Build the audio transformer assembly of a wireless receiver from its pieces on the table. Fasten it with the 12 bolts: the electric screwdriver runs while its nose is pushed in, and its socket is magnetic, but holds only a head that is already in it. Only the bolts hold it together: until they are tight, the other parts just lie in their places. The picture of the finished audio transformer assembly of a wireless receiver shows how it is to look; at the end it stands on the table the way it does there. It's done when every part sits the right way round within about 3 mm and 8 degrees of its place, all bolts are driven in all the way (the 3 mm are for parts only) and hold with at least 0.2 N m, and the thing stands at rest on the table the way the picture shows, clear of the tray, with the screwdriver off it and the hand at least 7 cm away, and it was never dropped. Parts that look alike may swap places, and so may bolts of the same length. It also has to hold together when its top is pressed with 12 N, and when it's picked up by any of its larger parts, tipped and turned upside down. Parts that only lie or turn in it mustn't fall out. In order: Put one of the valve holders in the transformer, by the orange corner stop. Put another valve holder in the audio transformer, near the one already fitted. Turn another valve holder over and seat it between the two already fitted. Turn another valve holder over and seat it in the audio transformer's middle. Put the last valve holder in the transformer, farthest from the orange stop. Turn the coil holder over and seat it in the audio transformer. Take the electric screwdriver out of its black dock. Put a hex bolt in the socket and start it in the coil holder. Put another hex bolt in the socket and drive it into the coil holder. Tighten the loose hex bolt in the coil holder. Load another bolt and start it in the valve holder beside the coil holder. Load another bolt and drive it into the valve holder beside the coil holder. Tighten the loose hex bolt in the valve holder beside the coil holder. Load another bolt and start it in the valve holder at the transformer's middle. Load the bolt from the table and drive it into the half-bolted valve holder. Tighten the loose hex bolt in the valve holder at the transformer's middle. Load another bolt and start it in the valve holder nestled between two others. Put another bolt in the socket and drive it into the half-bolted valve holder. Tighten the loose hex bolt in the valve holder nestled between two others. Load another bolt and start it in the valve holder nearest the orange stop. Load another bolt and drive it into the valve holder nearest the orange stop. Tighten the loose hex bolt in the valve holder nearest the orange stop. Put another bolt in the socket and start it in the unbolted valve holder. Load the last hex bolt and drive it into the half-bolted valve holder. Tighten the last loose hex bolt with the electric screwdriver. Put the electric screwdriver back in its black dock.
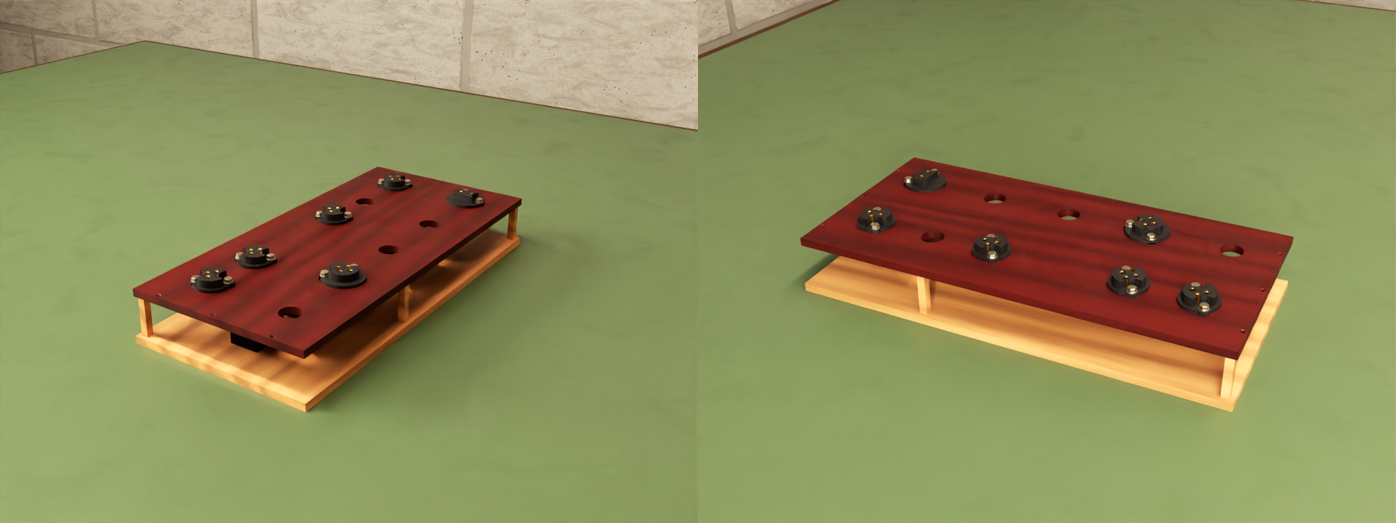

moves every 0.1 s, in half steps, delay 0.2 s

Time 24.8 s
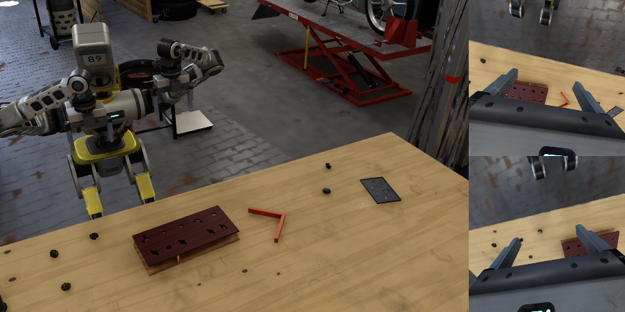C534 R383690553500600500589500545110e319668551 L445679591500600500589500545110e475657648

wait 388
R500498500 L500498500
R500490500 L500490500
R500478500e500478500 L500478500e500478500
R500466500e497462499 L500466500e503462501
R500456500e496450497 L500456500e503450501
R500448500e499446498 L500448500e503444501
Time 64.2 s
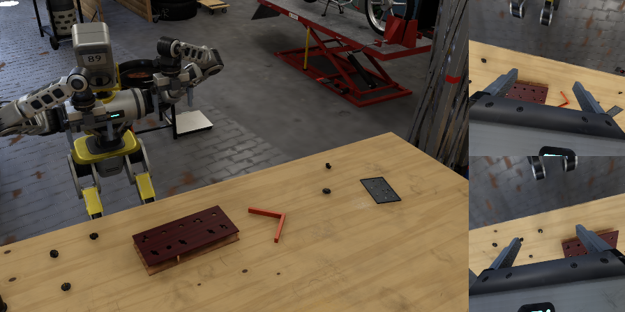C534 R383688553500600500589500545110e320666552 L445676591500600500589500545110e475656648

R500438500e499438498 L500440500e503438501
R500434500e500432496 L500434500e504430500
R500432500e498428492 L500430500e508424498
R500432500e498426487 L500432500e514422497
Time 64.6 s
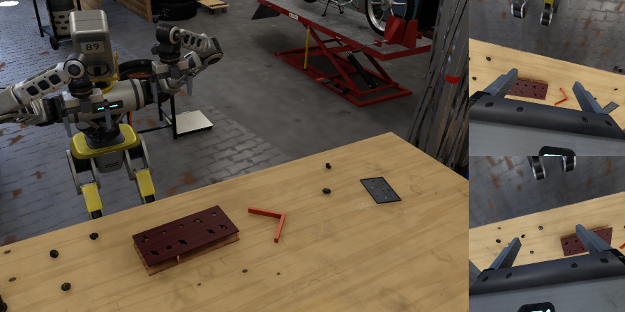C534 R383676553500600500589500545110e319654552 L445665591500600500589500545110e474644648

R501436502e496426484 L500434500e521422496
R501440502e495428478 L500440500e528426493
R500448500e494434474 L498448501e533432490
R500458500e495444471 L500458500e537440488
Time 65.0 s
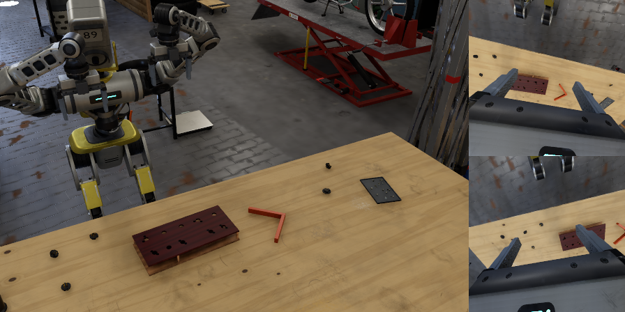C534 R383661553500600500589500545110e320641554 L445650591499600499589501545110e471631649

R502470499e494456470 L500468500e537450488
R502482499e495468471 L500482500e535464489
Re495482476 Le529478490
hold
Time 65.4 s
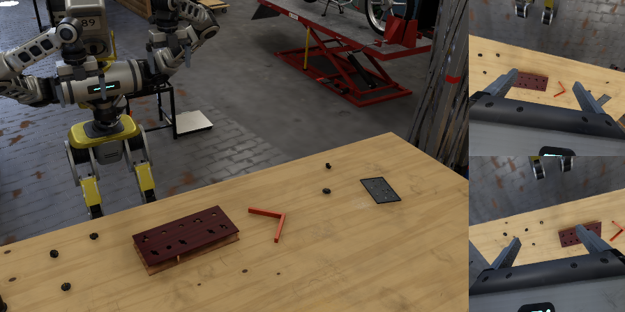C534 R383652554500600500589500545110e320631554 L445641592500600499589501545110e471621649

hold
hold
L500496500
hold
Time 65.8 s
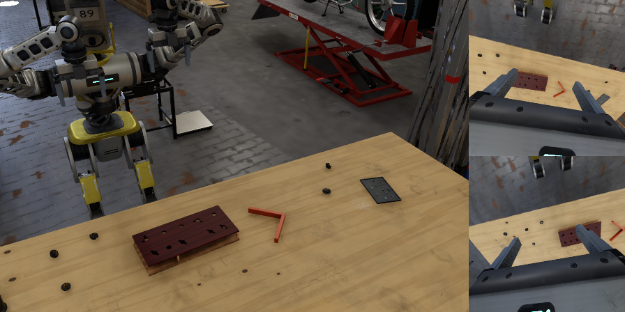C534 R384651553500600500589500545110e319629552 L445640592500600500589500545110e475619648

hold
hold
R502500499 L501500502 B501500504
R507500501500498500500 L504500504500498500500 B501500511
R514500502500496500500 L510500511500496500500e502496517 B502500518
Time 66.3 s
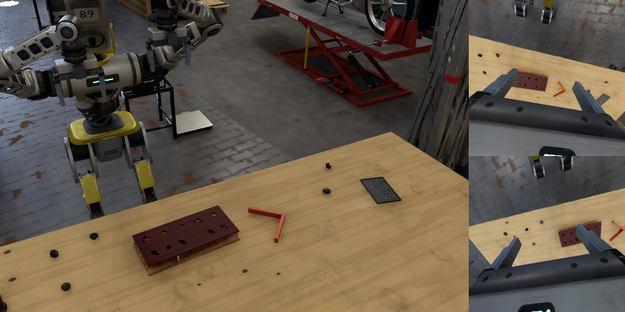C534 R384651553500600500589500545110e320629552 L445640592500600500589500545110e474619648

R519500506500494500500 L513500516500494500500 B503500524
R521500505500494500500 L512498519500494500500 B504500531
R520500504500494500500 L511500517500494500500e504500521 B505500537
R519500506500494500500 L511500517500494500500 B506500543
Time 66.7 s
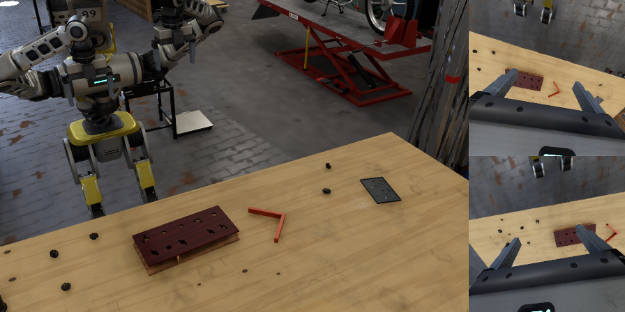C534 R391651554500600500586500551110e327629549 L450640597500600500585500552110e475619655

R518498509500494500500 L509500518500494500500 B507500549
R518500509500494500500 L509500518500494500500e499498521 B507501554
R517500507500496500500 L508500516500496500500 B508501559
R515500508500496500500 L505498515500496500500 B508501563
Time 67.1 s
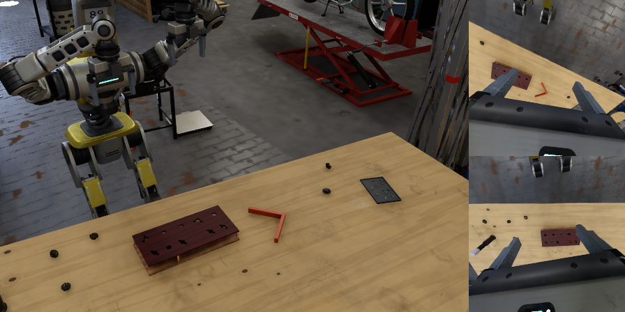C534 R406651557500600500577500563110e346629544 L458640608500600500577500564110e476619672

R513500507500496500500 L504498513500496500500e496498515 B509500568
R511500508500496500500 L503500514500496500500 B509500572
R511498508499496498500 L500500513500496500500 B510501575
R509500509499496498500 L502500513 B510501578
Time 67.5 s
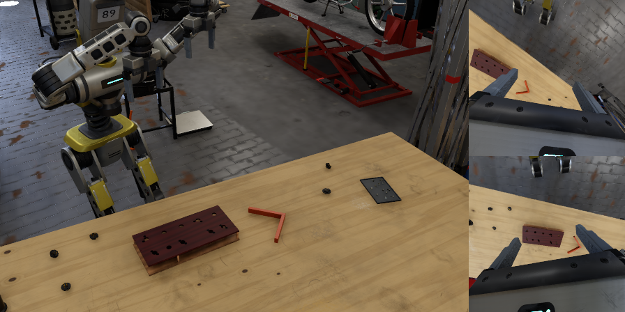C534 R431651567500600500559500581110e372628541 L468640629500600500559500581110e471619693

R508500507 L502500513500498500500e495498512 B511501580
R505500506500498500500 L498500510500496500500 B511501582
R504500507500498500500 L498498505 B511501583
R503500505500498500500 L500500504 B511501584
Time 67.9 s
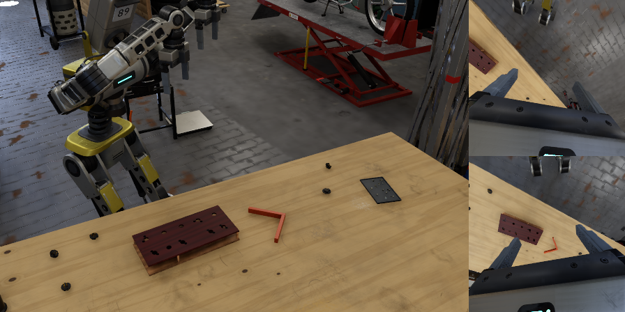C534 R453651583500600500536500593110e402628544 L473640653500600500536500593110e460619716

R502500504 B511501585
L499500503 B511501584
B510500583
R499498498 L499498498 B510500581
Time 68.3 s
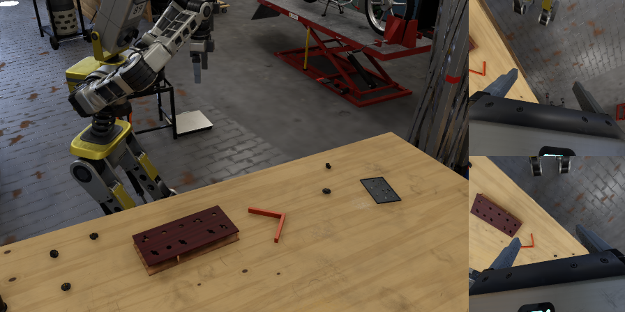C534 R471651605500600500510500600110e431628554 L472640678500600500510500600110e443619735

R497498495 L500498496 B510501580
R499500494500502500500 L503500496 B511501577
R500500496 L505502497500502500500 B510501574
R500500491500502500500 L505500493 B509501571
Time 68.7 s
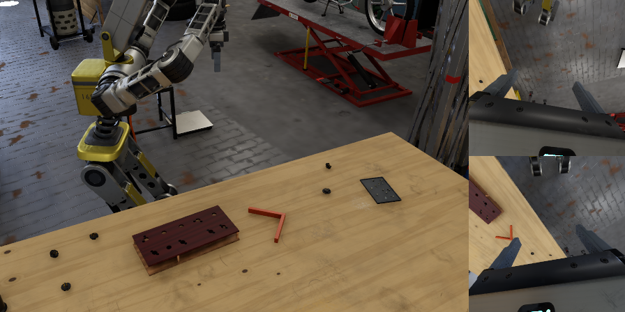C534 R482651629500600500485500599110e456628569 L464640699500600500485500599110e423619747

R499500489500502500500 L506498490500504500500 B509500567
R499500489500504500500 L506500490 B508500562
R502500486500504500500 L511500490500504500500 B507500557
R501500484500504500500 L511500490500504500500 B507501552
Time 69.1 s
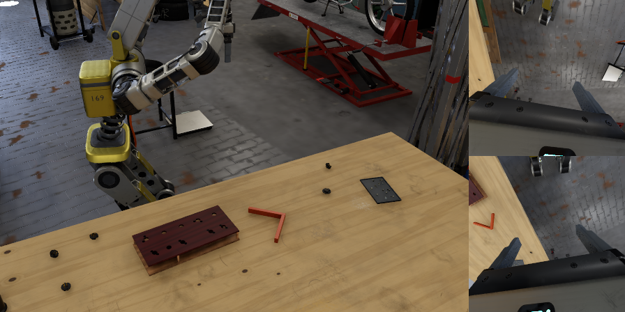C534 R486651650500600500466500594110e474628586 L456640715500600500465501594110e404619753

R499500485500504500500 L511500490500504500500e519502497 B506500547
R504500485500504500500 L513500491500504500500 B505500541
R504500482500506500500 L513500491500506500500 B505500535
R502500481500506500500e499496480 L514500488500506500500 B504500529
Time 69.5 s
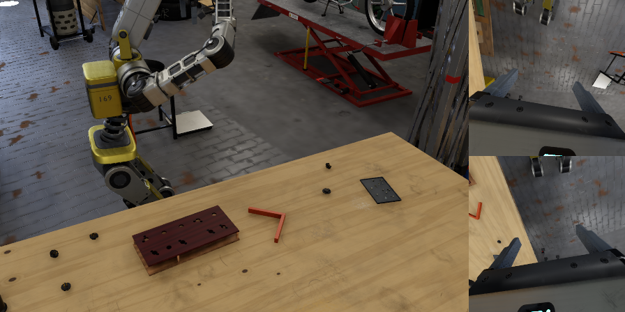C534 R487651664500600500454500589110e485629599 L449640725500600500453501588110e392618755

R504500482500506500500 L516500487500506500500e522502495 B503500523
R505500479500506500500 L516498487500506500500 B502500516
R505500479500506500500 L517500489500506500500 B501500509
R505500479500506500500 L519500488500506500500 B501500502
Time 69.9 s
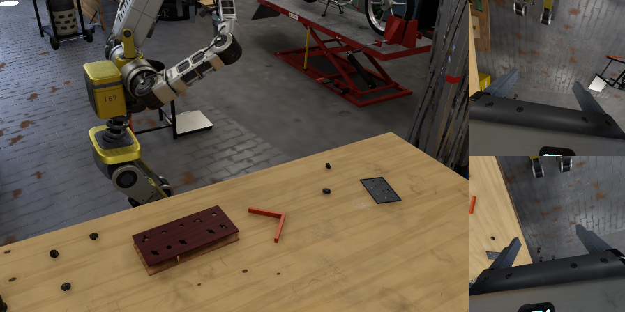C534 R488651670500600500449500586110e491628605 L446640728500600500449501586110e387618755

R504500478500506500500 L518500487500506500500 B502500495
R504500478500506500500 L518500487500506500500 B504500488
R506500477500506500500 L520500486500506500500 B506500481
R504500478500506500500 L520500486500506500500 B508500474
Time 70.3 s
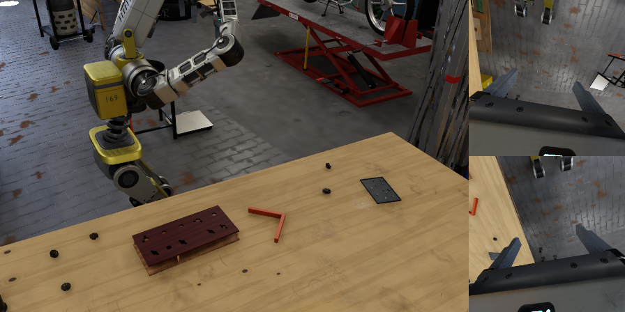C534 R489651666500600500453500588110e492629602 L449640727500600499452501588110e391618754

R504500480500506500500e495496478 L518500487500506500500 B510500468
R504500480500506500500 L516500487500506500500 B513500462
R503500479500506500500 L515500486500506500500 B515499456
R503500479500506500500 L515502486500506500500 B517499449
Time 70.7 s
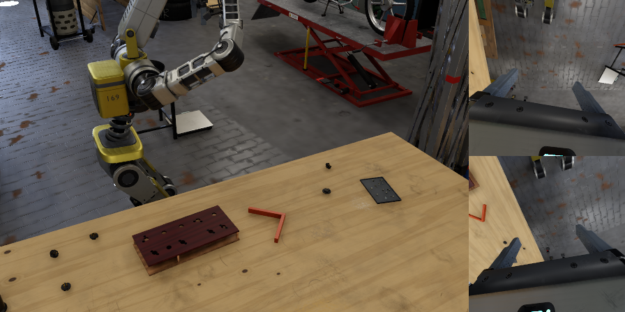C534 R494651656500600500464500593110e491629592 L462640720500600499463501593110e406617753

R501500479500506500500 L514500484500506500500 B518499444
R498500483500506500500e494496483 L511500486500506500500 B520499439
R497498486 L509500487 B521499435
R497500486501504502500 L509500487502504499500 B523499430
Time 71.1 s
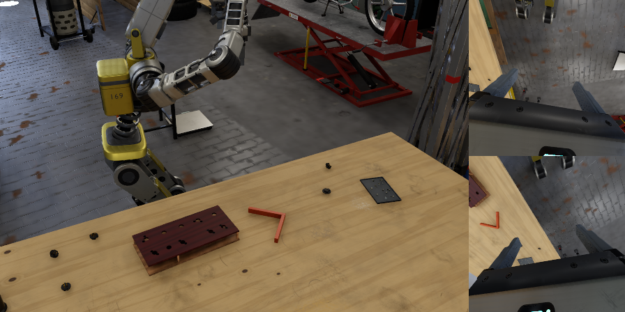C534 R501651638500600500482500598110e488630576 L482640708500600499482501598110e431617749

R497500486501504502500 L507500487500504500500 B524498427
R497500486500504500500 L505500488500504500500 B525498424
R496500488 L505500488 B526498421
R496500491500502500500e490496494 L503500492500502500500 B526498418
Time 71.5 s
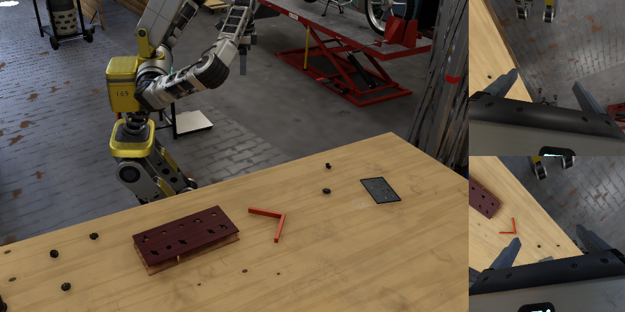C534 R505651616500600500507500600110e479630558 L504640689500600500506500600110e463616740

R496500493500504500500 L503500492500504500500 B527498417
R495500494 L501500493 B527498416
L500500496 B527498416
R499500498 B527498416
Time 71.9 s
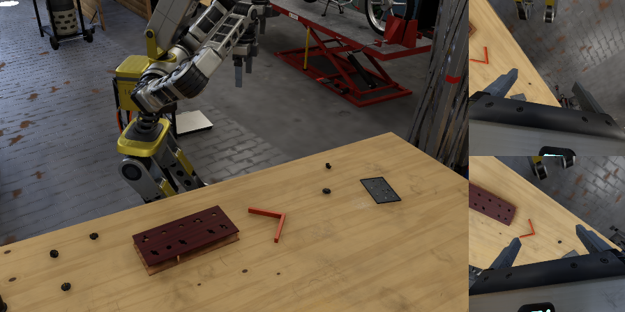C534 R505651591500600500533500594110e464629542 L522640662500600500533500595110e496616721

B528498417
B527498418
R503500501 L501500502 B526498420
R502500504 L500500504 B525498422
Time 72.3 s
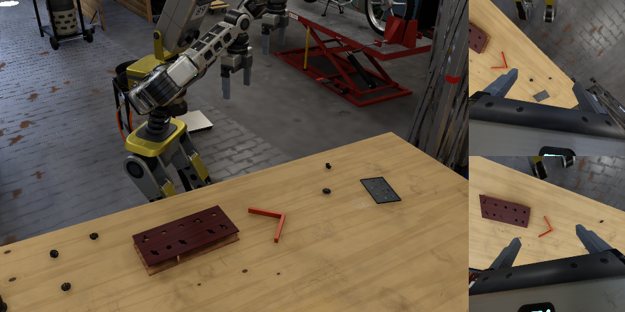C534 R498651568500600500556500583110e446629531 L533640632500600500556500583110e523616696

R504500504500498500500 L499500507500498500500 B524498425
R506500504500496500500 L502500508500496500500 B523498429
R509500504 L503498510 B522499433
R512500505500498500500 L505498511499498498500 B521499437
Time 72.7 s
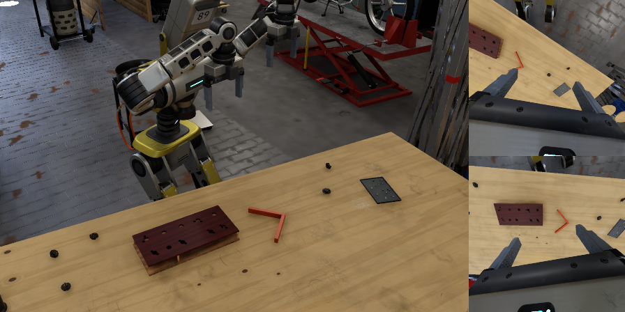C534 R488651549500600500574500567110e429629525 L537640603500600500573500568110e542616668

R512500505500496500500 L506500513500496500500 B519499442
R512500505500494500500 L506500513500494500500 B517499448
R513498504 L507500514 B515500453
R516498505500496500500 L508500516498496501500 B513500459
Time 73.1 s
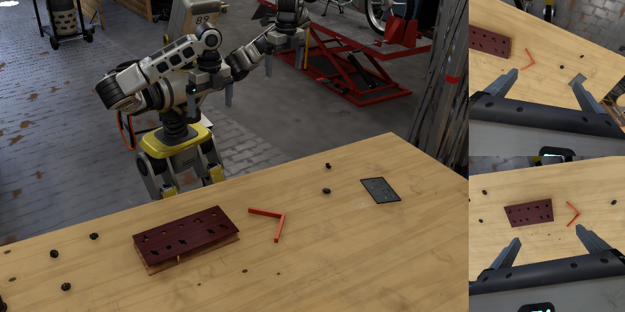C534 R479651536500600500584500554110e416629523 L536640581500600500584500555110e553616643

R518500504500494500500 L510500515498494501500 B511500465
R518500504500494500500 L510500515500494500500 B509499472
R518500504500494500500e523504497 L511500517500494500500 B507499479
R521500505500494500500 L512500519500494500500 B505500486
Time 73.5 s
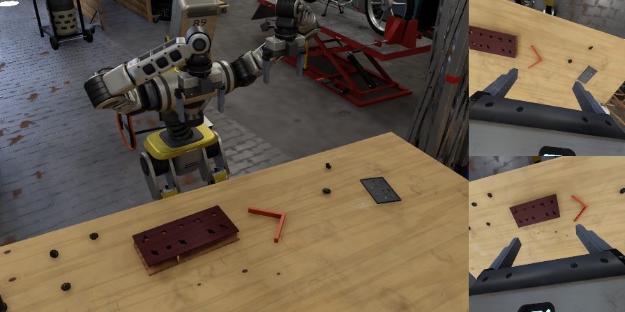C534 R473651529500600500589500546110e409629524 L534640568500600499588501547110e559617629

R523500506500494500500 L513500518500494500500 B503501492
R523498506498494501500 L513500518500494500500
R518500504498494501500 L510500515500496500500
R510500502 L505500511500496500500
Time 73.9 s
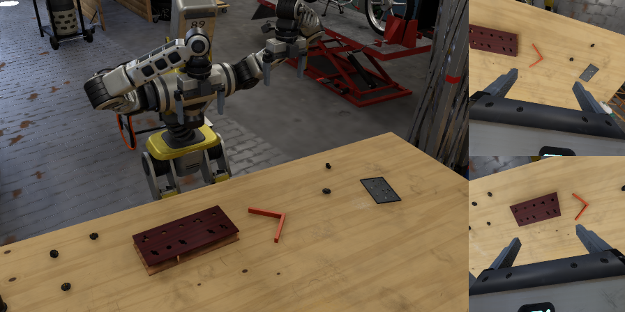C534 R474651527500600501589500546110e410629524 L535640566500600500588500547110e562618625

R504500500 L503500505
R503500501
L501500502
hold
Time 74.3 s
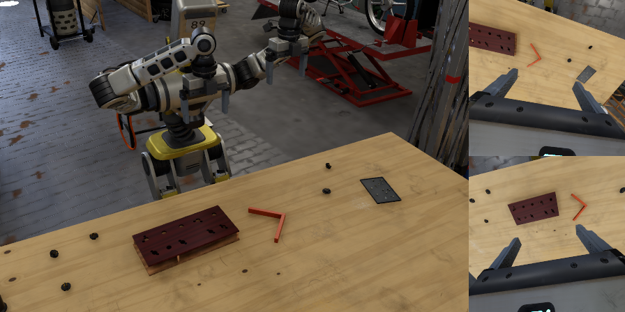C534 R477651528500600500587500549110e413629524 L536640569500600499587500549110e563619627

hold
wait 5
L502502495497500499500
L504504487493500499500
L507508479489502501500
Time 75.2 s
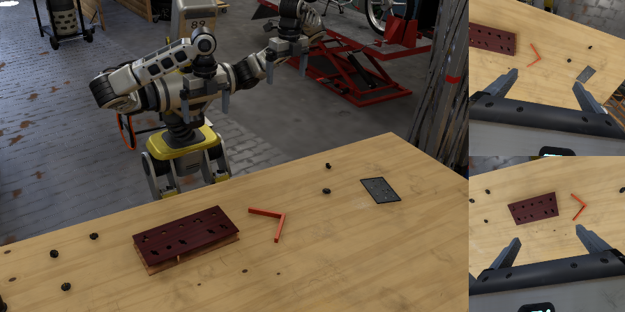C534 R477651528500600500587500548110e413628524 L537640569500600499587500549110e563619627

L508510471487502500500
L512510462481502498500
L516510456478504496500
L519510448473506496500
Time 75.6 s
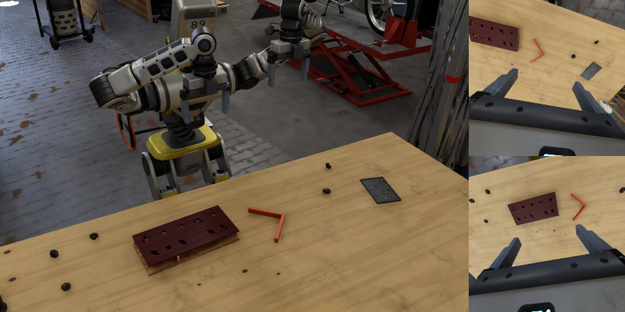C534 R477651528500600500587500548110e413628524 L538641565500600494587503548110e564620627

L521508440468506494500
L526506436465508493500
L528502432462510490500
L530496427458512488500
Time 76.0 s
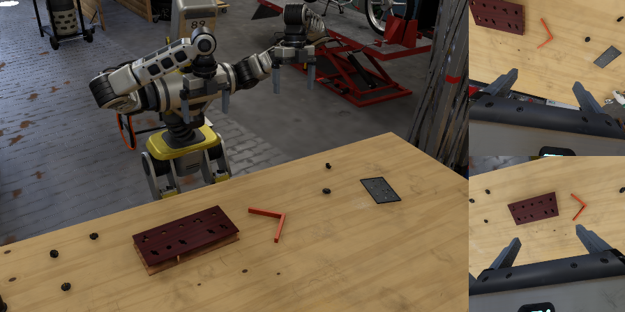C534 R477651528500600500587500548110e413628524 L542643553503596473589510544110e567623627

L532488426456512484500
L532478426452514480500
L531470428448518477500
L528462432447520471500
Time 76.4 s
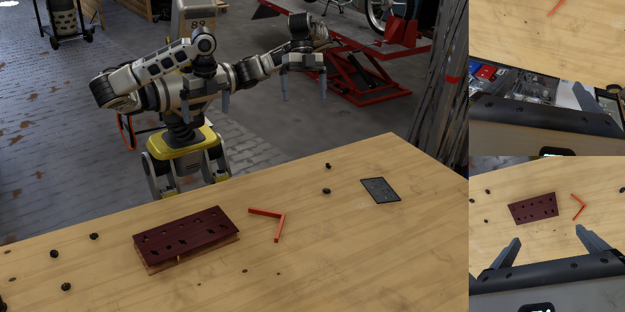C534 R477651528500600500587500548110e413628524 L549643538508583445594513533110e570628627

L525452438445522467500
L516444447444524463500
L509438460443526457500
L500434473443526453500
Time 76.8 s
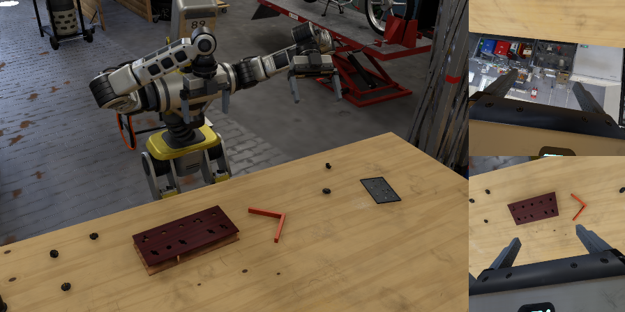C534 R477651528500600500587500548110e413628524 L555635523512554416599501515110e574635629

L487434487443528448500
L478438500444528446500
L476446514445524445500
L475458526448522446500
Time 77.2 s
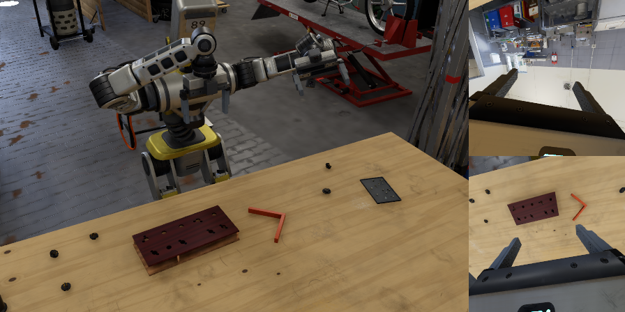C534 R477651528500600500587500548110e413628524 L555621516505511401595470501110e578642633

L468474534452522446500
L461492542458524443500
L453512548462524438500
L444532553465524435500
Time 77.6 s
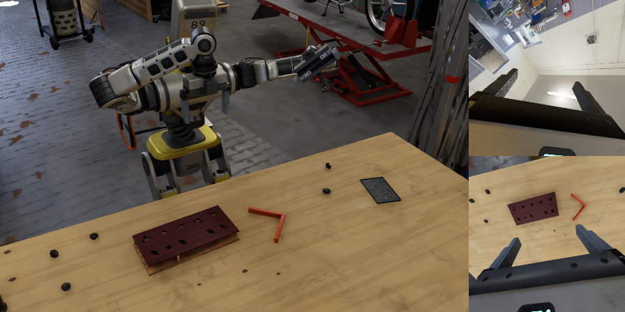C534 R477651528500600500587500548110e413628524 L549612521484475405575434505110e581652637

L440554555471524434500e505540524
L442576554478526430500e504538525
L448598553486526428500
L455616554491524428500e499528530
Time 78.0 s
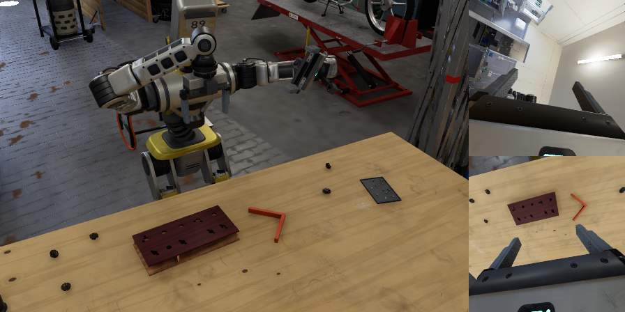C534 R477651528500600500587500548110e413628524 L537618532453468418537408515110e583660643

L467628555495524428500
L482640554504524428500e498524528
Re498492496 L496642554510522430500
L510646555512520431500e496516529
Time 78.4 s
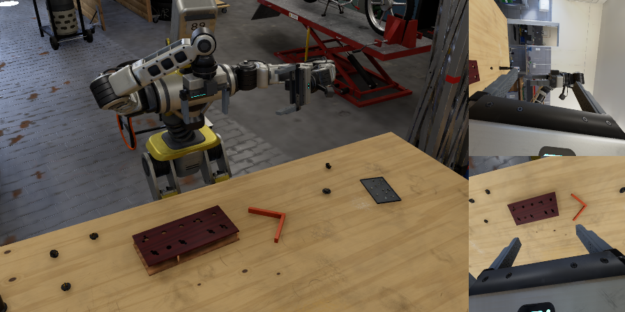C534 R477651528500600500587500548110e413629524 L527643544428495431488403520110e582666650

Re498494496 L525642559516520434500
L541640560521518436500e496518522
Re498494496 L552624563525516438500
L562616565527512442500e495516521
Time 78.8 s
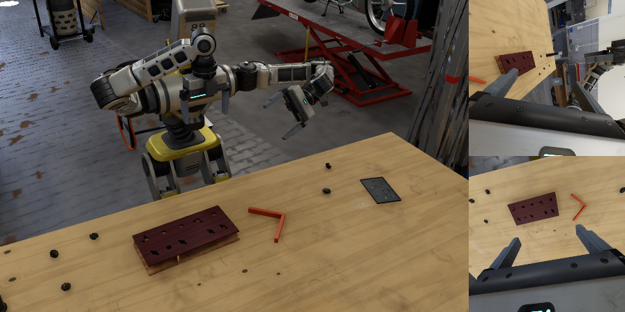C534 R477651528500600500587500549110e413629524 L529674557427539444444419517110e581668657

Re496494497 L566598565526512444500
L569588566529508450500e494512519
Re496492497 L570570563529506454500
L568560564528506457500e494508514
